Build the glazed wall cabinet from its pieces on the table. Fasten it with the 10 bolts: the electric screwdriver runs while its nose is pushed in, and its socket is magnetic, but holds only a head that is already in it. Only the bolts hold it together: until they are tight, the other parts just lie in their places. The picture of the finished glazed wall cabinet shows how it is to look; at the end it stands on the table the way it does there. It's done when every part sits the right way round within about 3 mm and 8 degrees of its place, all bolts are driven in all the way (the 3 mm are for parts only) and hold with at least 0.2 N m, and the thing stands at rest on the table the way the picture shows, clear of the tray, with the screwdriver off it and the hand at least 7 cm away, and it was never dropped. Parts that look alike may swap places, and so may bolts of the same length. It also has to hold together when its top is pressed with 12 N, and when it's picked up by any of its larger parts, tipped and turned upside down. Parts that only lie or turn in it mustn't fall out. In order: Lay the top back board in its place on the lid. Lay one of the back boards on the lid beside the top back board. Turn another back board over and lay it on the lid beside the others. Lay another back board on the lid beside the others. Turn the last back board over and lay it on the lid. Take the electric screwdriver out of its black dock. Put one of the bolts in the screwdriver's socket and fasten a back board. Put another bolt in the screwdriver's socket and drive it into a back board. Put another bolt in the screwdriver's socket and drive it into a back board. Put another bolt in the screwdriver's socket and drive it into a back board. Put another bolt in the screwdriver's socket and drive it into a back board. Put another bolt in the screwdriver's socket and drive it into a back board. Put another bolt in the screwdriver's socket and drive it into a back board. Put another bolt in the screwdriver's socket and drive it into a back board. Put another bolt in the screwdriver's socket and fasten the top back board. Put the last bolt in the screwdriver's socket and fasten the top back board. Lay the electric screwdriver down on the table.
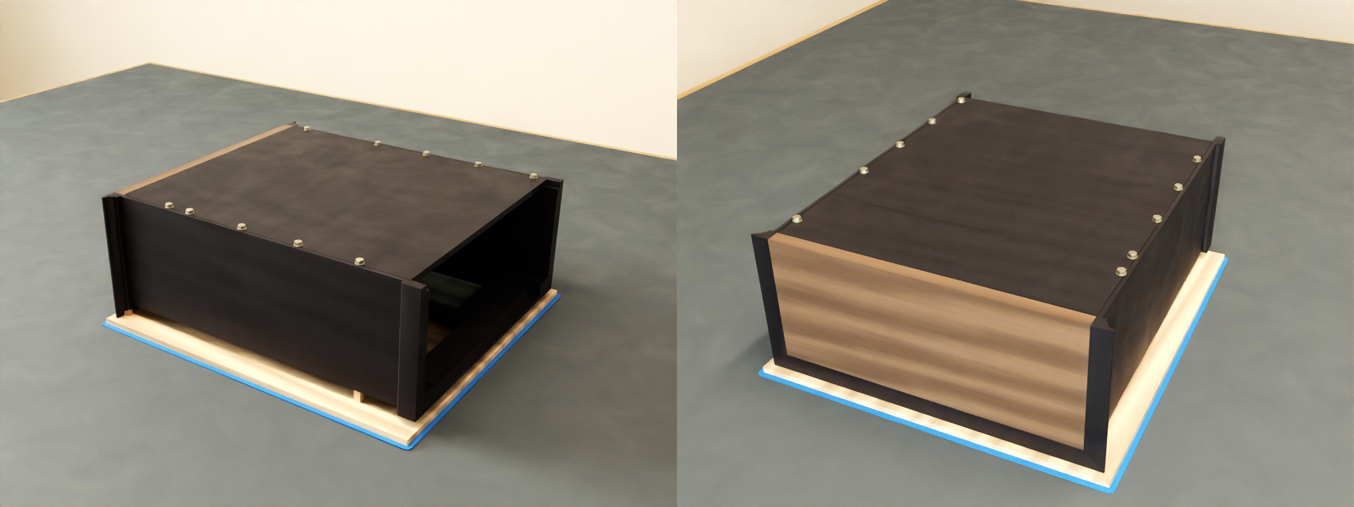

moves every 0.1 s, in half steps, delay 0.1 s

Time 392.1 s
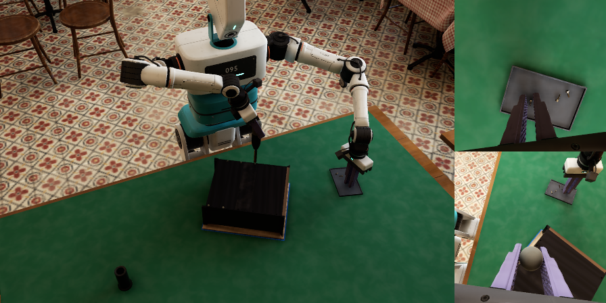C545 R527780551539591515538500407033e428702537 L619847546501600500447500585012e621759618

R501500498 L500506500
R501502498 L501506498
R502504501 L501506498
R501504503 L500504500
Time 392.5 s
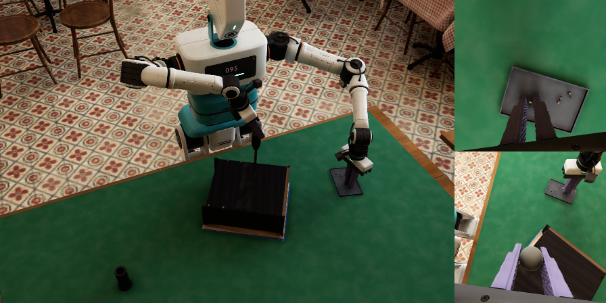C545 R527780551539591515537500407033e428702537 L619849546500600500447500585012e621760618

L499504502
hold
L499504502500498500500
L499504502500498500487
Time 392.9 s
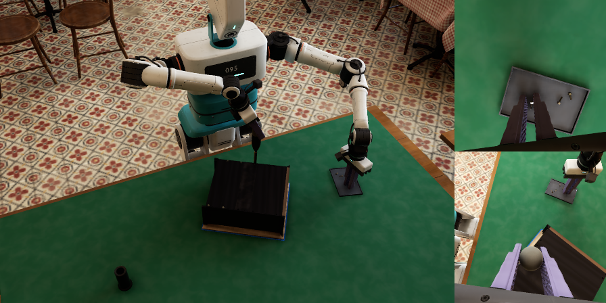C545 R527781551539591515538500407033e428702536 L619849546501600500447500585012e621760618

hold
hold
hold
R500498500
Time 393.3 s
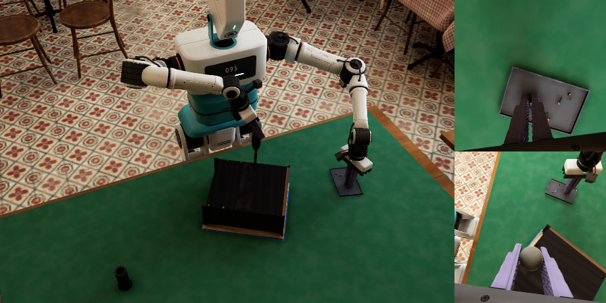C545 R527781551539591515538500407033e428702536 L619849546501600500446501584006e621760618

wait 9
L500500500
R500502500 L498486499
R498506499 L498476493500502500500
R497508501 L498482482500506500500
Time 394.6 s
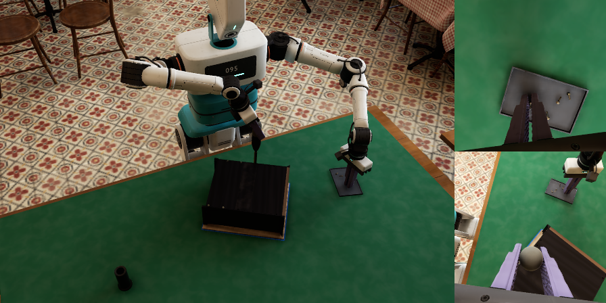C545 R527781551539591515537500407033e428702536 L619847546501600500446500584006e621760618

R496512499 L497500478500508500500
R497512497 L499516485
R497512497 L501522496
R499510497 L502514501
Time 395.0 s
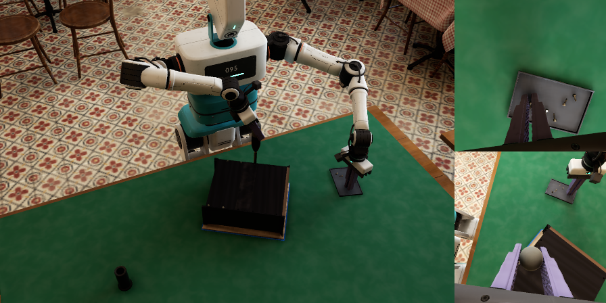C545 R527782551539590516537500407033e428703536 L618848542501600500450500586006e620760615

R500510500 L501504498500500500514
R499510502 L501500498500500500507
R497510503
R493510502
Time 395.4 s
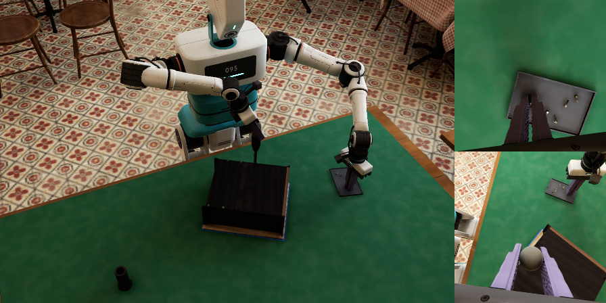C545 R527782551539591516537500407033e428703536 L618849542501600500450500586006e619761614

R494510498
R497510497
R501508496 L500496500
R503510499 L502484501
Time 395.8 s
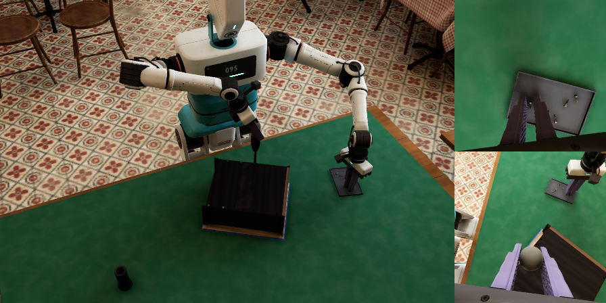C545 R526782551540591516537500407033e427703536 L618849542501600500450501586013e619761614

R503510503 L508474503501502498500
R501508503 L516476508503508499500
R498508499 L526482511503512497497
L528484512501514496506
